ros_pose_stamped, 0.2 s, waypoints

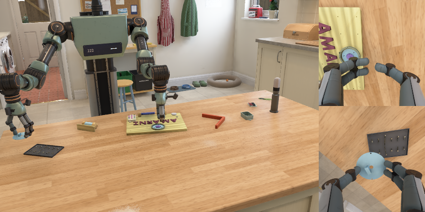R 566 -461 107, -1 1 -100, 63 78 1, 53, tips 0 -35 145, 12 35 147, -12 35 146. L 642 168 87, -1 0 -100, 96 -28 -1, 11, tips 0 15 130, 12 -14 131, -12 -14 130. Base. Camera 1840 -248 617, -89 30 -34, 33 94 -4
right_pose: {position: {x: 0.5658, y: -0.4610, z: 0.1069}, orientation: {x: -0.332, y: -0.943, z: -0.005, w: 0.006}}
right_gripper: {position: 0.0525}
right_thumb: {thumb_x: 0.0000, thumb_y: -0.0345, thumb_z: 0.1455}
right_index: {index_x: 0.0115, index_y: 0.0352, index_z: 0.1466}
right_middle: {middle_x: -0.0115, middle_y: 0.0350, middle_z: 0.1465}
left_pose: {position: {x: 0.6417, y: 0.1682, z: 0.0866}, orientation: {x: -0.800, y: -0.600, z: 0.003, w: 0.005}}
left_gripper: {position: 0.0112}
left_thumb: {thumb_x: 0.0000, thumb_y: 0.0147, thumb_z: 0.1300}
left_index: {index_x: 0.0115, index_y: -0.0136, index_z: 0.1307}
left_middle: {middle_x: -0.0115, middle_y: -0.0136, middle_z: 0.1304}
base: {forward: 0.0000, left: 0.0000, turn_left: 0.000}

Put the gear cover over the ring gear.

right_pose: {position: {x: 0.5658, y: -0.4601, z: 0.1076}, orientation: {x: -0.332, y: -0.943, z: -0.004, w: 0.005}}
right_gripper: {position: 0.0377}
right_thumb: {thumb_x: 0.0000, thumb_y: -0.0314, thumb_z: 0.1451}
right_index: {index_x: 0.0115, index_y: 0.0328, index_z: 0.1464}
right_middle: {middle_x: -0.0115, middle_y: 0.0321, middle_z: 0.1461}
left_pose: {position: {x: 0.6417, y: 0.1691, z: 0.0864}, orientation: {x: -0.800, y: -0.600, z: 0.004, w: 0.004}}
left_gripper: {position: 0.0111}
left_thumb: {thumb_x: 0.0000, thumb_y: 0.0155, thumb_z: 0.1300}
left_index: {index_x: 0.0115, index_y: -0.0141, index_z: 0.1306}
left_middle: {middle_x: -0.0115, middle_y: -0.0130, middle_z: 0.1307}
base: {forward: 0.0000, left: 0.0430, turn_left: 0.000}
